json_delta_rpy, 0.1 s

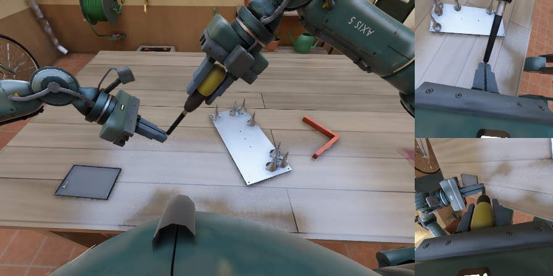R 410 -37 261, 0 61 -79, 0 -79 -61, 35. L 411 63 148, 0 -71 -71, -100 0 0, 2. Base. Camera 107 -10 470, 66 -8 -75, -13 -99 0

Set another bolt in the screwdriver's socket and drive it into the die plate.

{"right": {"grip": 0.01}, "left": {"position": {"x": -0.2, "y": -1.7, "z": 1.6}, "grip": 0.00}}
